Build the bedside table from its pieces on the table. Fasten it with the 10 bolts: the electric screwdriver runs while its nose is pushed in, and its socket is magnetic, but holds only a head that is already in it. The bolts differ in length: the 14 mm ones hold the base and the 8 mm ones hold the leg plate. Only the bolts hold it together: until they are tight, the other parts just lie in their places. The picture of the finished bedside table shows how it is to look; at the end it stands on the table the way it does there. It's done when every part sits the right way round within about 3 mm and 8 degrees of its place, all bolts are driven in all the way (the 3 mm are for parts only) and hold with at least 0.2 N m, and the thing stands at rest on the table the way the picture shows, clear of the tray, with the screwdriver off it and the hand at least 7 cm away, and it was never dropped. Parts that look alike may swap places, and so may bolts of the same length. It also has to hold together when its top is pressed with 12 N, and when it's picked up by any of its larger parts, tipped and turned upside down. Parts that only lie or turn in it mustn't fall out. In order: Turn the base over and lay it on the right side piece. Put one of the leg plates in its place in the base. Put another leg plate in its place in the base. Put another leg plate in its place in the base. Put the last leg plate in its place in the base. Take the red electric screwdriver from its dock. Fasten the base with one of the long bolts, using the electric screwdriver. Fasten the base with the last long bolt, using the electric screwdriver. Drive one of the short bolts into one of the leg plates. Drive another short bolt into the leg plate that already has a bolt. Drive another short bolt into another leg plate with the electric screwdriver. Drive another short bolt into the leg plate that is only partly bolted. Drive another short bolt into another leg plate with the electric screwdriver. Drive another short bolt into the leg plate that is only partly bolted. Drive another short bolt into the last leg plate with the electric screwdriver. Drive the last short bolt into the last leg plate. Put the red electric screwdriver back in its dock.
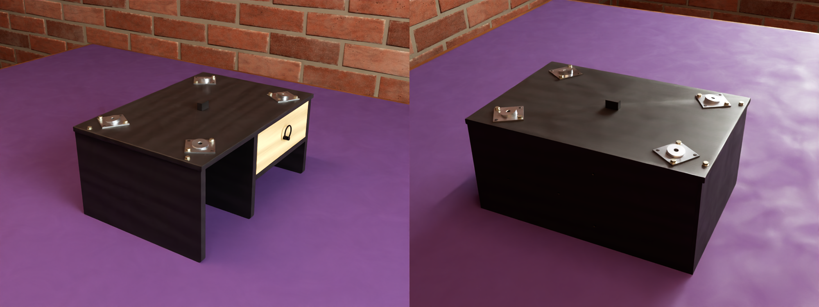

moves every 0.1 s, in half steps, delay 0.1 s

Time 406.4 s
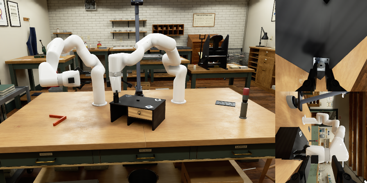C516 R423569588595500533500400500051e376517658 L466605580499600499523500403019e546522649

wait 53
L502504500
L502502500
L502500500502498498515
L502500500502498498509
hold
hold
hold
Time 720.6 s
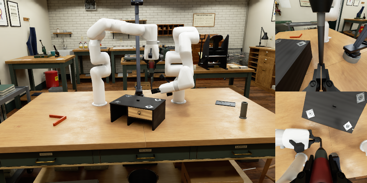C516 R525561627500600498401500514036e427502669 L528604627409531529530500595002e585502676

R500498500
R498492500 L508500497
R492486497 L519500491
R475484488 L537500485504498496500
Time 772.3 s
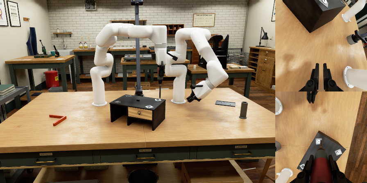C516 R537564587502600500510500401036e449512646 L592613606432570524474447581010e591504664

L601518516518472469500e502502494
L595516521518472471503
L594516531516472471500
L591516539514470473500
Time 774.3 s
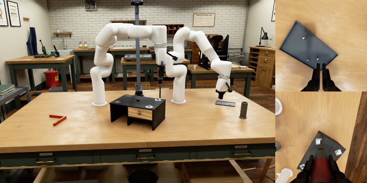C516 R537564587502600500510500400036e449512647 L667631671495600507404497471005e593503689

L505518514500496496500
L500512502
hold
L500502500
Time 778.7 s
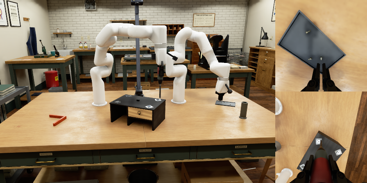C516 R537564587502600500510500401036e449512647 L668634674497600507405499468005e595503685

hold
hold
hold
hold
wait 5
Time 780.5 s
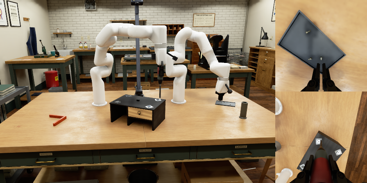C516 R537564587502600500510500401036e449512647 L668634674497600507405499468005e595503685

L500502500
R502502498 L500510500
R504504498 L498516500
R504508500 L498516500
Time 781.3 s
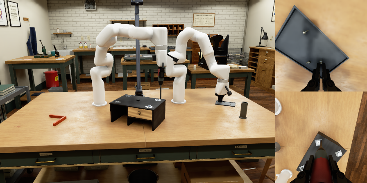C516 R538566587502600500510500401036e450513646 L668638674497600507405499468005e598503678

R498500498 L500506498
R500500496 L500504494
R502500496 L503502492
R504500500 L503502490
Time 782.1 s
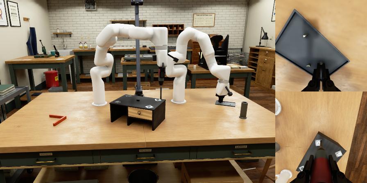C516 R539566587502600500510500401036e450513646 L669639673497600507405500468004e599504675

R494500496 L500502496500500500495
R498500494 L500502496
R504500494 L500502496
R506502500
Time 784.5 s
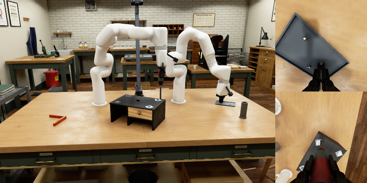C516 R538566587502600500510500401036e450513646 L669639672497600507405500468002e599504674

R498500498
R500500496
R504500496
R506500500
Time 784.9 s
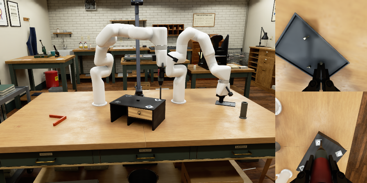C516 R538566586502600501510500401036e450513646 L669639672497600507405500468002e599504674

R502500506
R498500506
R494496502
R494498498
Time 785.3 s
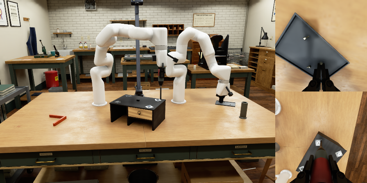C516 R538566587502600500510499401036e449512647 L669639672497600507405500468002e599504674

R498500494
R502500494
R504498498
R506496502
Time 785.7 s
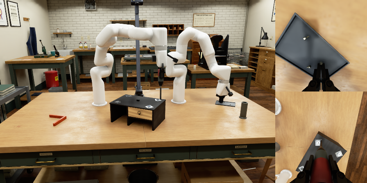C516 R538567586502600501510500401036e450513646 L669639672497600507405500468002e599504674

R504496506
R497498508
R494498504
R494496498
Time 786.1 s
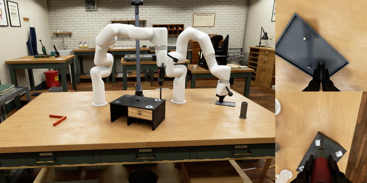C516 R538566587502600499510499401036e449512647 L669639672497600507405500468002e599504674

R496500494
R503500492
hold
R502500502
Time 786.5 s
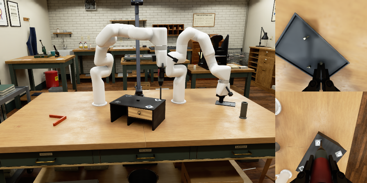C516 R538567586502600501510501401036e450513646 L669639672497600507405500468002e599504674

R500498504
hold
hold
hold
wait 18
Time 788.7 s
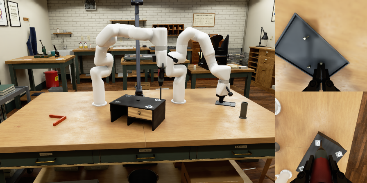C516 R538567587502600500510500401036e450513646 L669639672497600507405500468002e599504674

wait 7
R500502500
R500508500
R500512502
R500516502
R500516500
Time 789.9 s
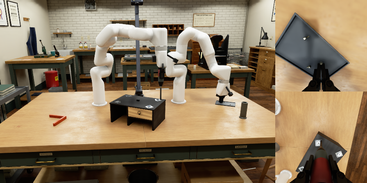C516 R538568587502600500510500400036e449512646 L669639672497600507405500468002e599504674

R500514500
hold
hold
hold
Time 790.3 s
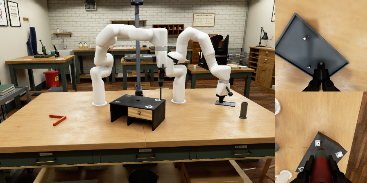C516 R538568587502600500510500401036e449512646 L669639672497600507405500468002e599504674

hold
hold
R500514500
R500516500
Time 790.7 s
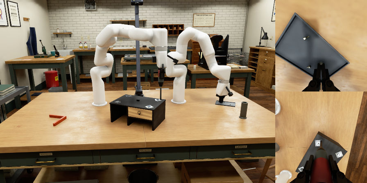C516 R538568587502600500510500401036e450512646 L669639672497600507405500468002e599504674

hold
hold
R498516500
hold
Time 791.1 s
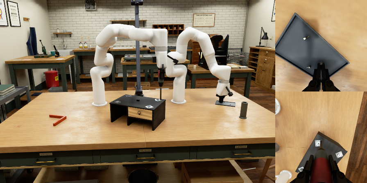C516 R538568587502600500510500401036e450513646 L669639672497600507405500468002e599504674

L498496500
L498488500
R500516500 L499478492500504502500
L494470477502508506500
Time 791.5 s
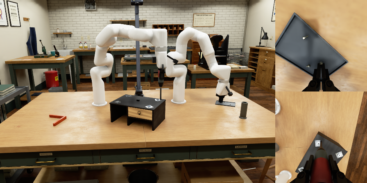C516 R538568587502600500510500401036e449512646 L669638672497600507405500468002e598503677

R500516500 L487470457501514510500
L479476434503522516500
R500516500 L472482418503528520500
L463484411502532522500
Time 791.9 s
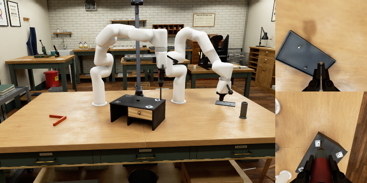C516 R538569587502600500510500401036e449512646 L666632663491599509403493478002e596503682

R500516500 L456488414502530524500
L452488414500532524500
R498516500 L446488418498532526500
L446490422496530526500
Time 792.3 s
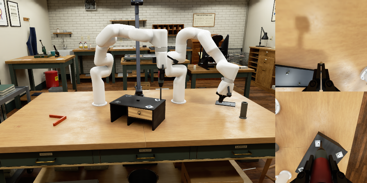C516 R538569587502600500511500401036e449512646 L655628642475596514403475505002e596504670

R498516500 L440490423496530526500
R500518500 L431486425496530526500
L425484428494530526500
L421486432492530527500
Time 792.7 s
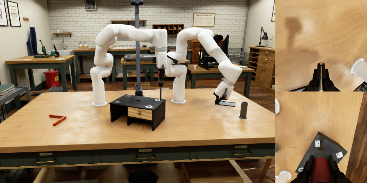C516 R538569587502600500510500401036e449512646 L641625625462590519414458527002e596505663

L420486442492528527500
L414486447490528529500
L411486453490526529500
L409490459488524529500
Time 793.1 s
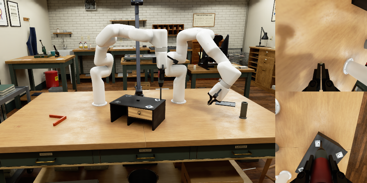C516 R538569587502600500510500401036e449512646 L625623614450584523430446546002e595506659

L406488467486526529500
L399486476486526529500
L403484481486524529500
L405484485484522531500
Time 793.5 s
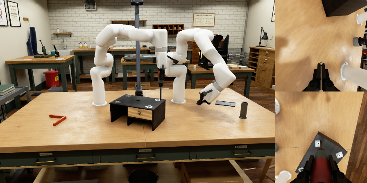C516 R538569587502600500510500401036e449512646 L604620607438574526453438563002e593507656

L402484491484522533500
L404484497482520531500
L401486505480520531500
L405488513480518531500
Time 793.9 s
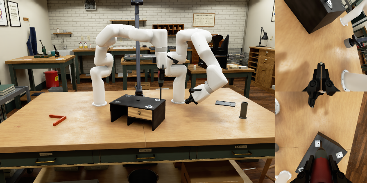C516 R538569587502600500510500401036e449512646 L583616604427562529480440577002e591507656

L404484521480516533500
L408482527480516533500
L409484535478516532500
L409484541475514534500
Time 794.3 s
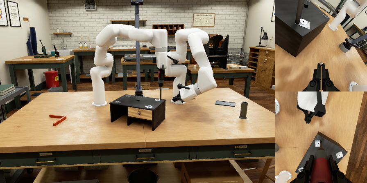C516 R538569587502600500510500401036e449512646 L562612608418548532505451587002e588506658

L414484546475510534500
L416484552478510532500
L430488547480508527500
L439492544482508523500
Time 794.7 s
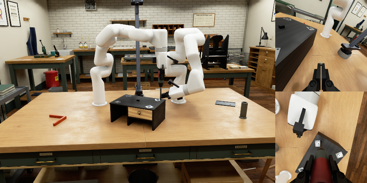C516 R538569587502600500510500401036e449512646 L540609620411531533525474593002e586504662

L458496529489504515500
L477502516
L487502507
L496502504500500500500
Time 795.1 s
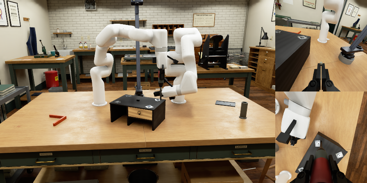C516 R538569587502600500510500401036e449512646 L532608625409525534530482594002e585504663

hold
hold
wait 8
R498516500
R498508500
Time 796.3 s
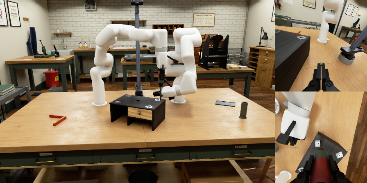C516 R538569587502600500510500401036e449512646 L532608626409525534530483594002e585504663

R498498500
R498490500
R498484500
R498478504
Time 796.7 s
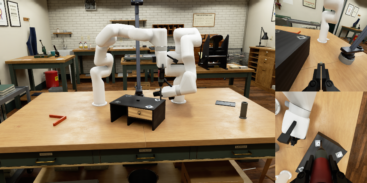C516 R538568587503600500510500401036e449512646 L532608626409525534530482594002e585504663

R495472512
R489476533
R484472555
R478470575
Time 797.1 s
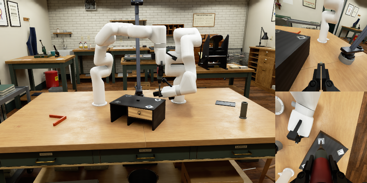C516 R536561593502600500510500401036e446509650 L532608626409525534530483594002e585504663

R471482590
R469492596
R469496596
R470504586
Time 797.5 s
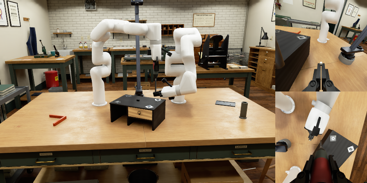C516 R530559611502600500510499401036e437505659 L532608626409525534530483594002e585504663

R474510578
R481508561
R487506539
R493502518
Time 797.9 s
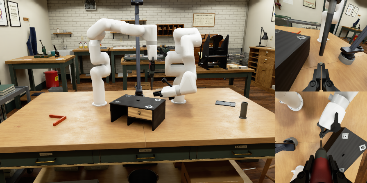C516 R525562627502600500510500401036e427502669 L532608626409525534530482594002e585504663

hold
hold
hold
hold
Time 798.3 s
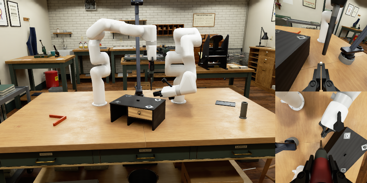C516 R525562628502600500510500401036e426502670 L532608626409525534530482594002e585504663

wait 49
L496498502
L492496503498500498500
L488496505
L488494503498500498500
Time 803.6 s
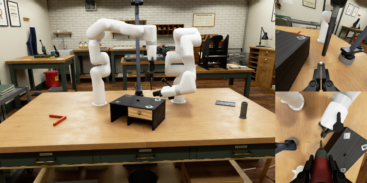C516 R525562628502600500510500401036e426502670 L531608626409526533530483594002e584504665

L488494505500500496500
L490494503
L494494504
L498494502
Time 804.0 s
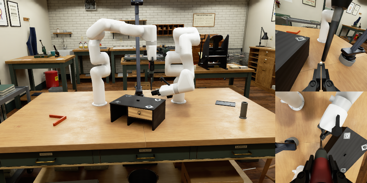C516 R525562628502600500510500401036e426502670 L528607627410528533529482594002e584503667

L500494500
L500494500
hold
L500496500
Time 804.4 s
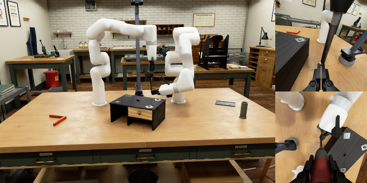C516 R525562628502600500510500401036e426502670 L528605627410528533529483594002e584503669

L500498500
hold
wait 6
L500498502
L502496504
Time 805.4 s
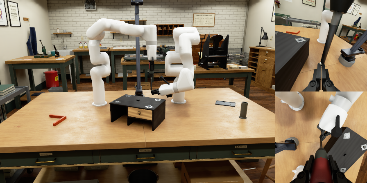C516 R525562628502600500510500401036e426502670 L528605627410528533529482594002e584503669

L502496506
R500500500500506500500 L502498504498500502500
R500500500500538500500 L500500502492500503500
R498500498500574500500 L500500498486500505500
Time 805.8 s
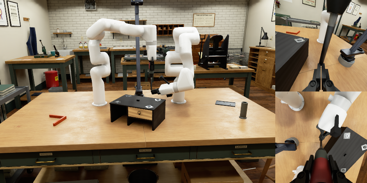C516 R525562628502600500505500400036e426502670 L528605628410528533530484594002e584503671

R498500498498594502500 L500500498486500505500
R498500500498598502500 L498498498488500503500
R500500502500604502500 L498498498488500503500
R498500500500610500500 L498498498488500505500
